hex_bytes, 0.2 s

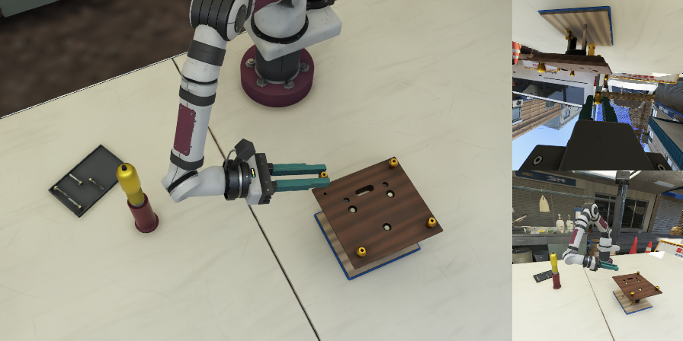R 112 835 462, 96 21 16, -17 3 98, 16. Camera 1005, 0 87 49, 100 0 0

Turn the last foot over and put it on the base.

8B77E486286C68787CD82
